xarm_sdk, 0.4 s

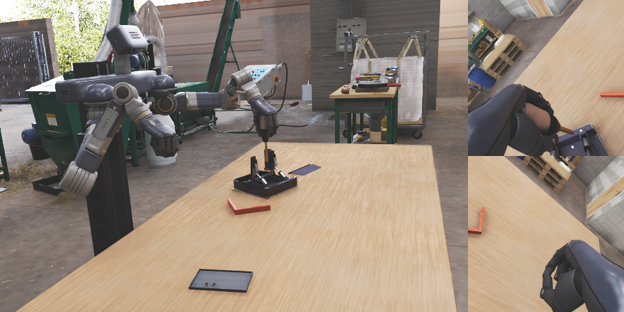R 383 -321 256, -1 1 -100, 100 0 -1, 0, tips 16 44 106, 19 50 107, 6 43 71, -10 41 63, -21 39 58. L 573 113 253, -1 1 -100, -95 31 1, 27, tips 15 -24 124, 24 -66 126, 6 -66 126, -10 -43 56, -22 -42 51. Base. Camera 1099 -1510 580, -37 90 -23, 93 36 -6
right.set_servo_cartesian([383.1, -320.6, 255.7, -179.7, -0.4, 89.9])
right.set_gripper_position(0)
right.move_thumb(15.6, 43.8, 106.4)
right.move_index(19.4, 50.1, 107.5)
right.move_middle(6.5, 43.1, 71.3)
right.move_ring(-9.9, 40.6, 63.4)
right.move_little(-21.3, 39.0, 57.8)
left.set_servo_cartesian([572.6, 112.6, 253.3, 179.5, 0.4, -108.1])
left.set_gripper_position(242)
left.move_thumb(14.6, -23.8, 124.4)
left.move_index(24.5, -66.0, 125.7)
left.move_middle(5.9, -66.3, 125.6)
left.move_ring(-10.1, -43.3, 55.9)
left.move_little(-21.6, -41.7, 50.8)
base.move(0.0, 0.0, 0.0)

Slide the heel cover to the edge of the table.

right.set_servo_cartesian([383.0, -320.5, 255.6, -179.7, -0.3, 89.9])
right.move_thumb(17.8, 46.0, 105.3)
right.move_index(19.7, 48.2, 106.4)
right.move_middle(6.2, 43.4, 71.0)
right.move_ring(-9.9, 40.5, 62.7)
right.move_little(-21.2, 39.0, 57.9)
left.set_servo_cartesian([530.8, 122.8, 301.7, 179.3, 0.1, -128.3])
left.set_gripper_position(109)
left.move_thumb(17.0, -44.8, 118.4)
left.move_index(21.7, -53.9, 122.5)
left.move_middle(6.2, -56.9, 121.8)
left.move_ring(-10.0, -42.9, 55.8)
left.move_little(-20.9, -40.9, 51.5)
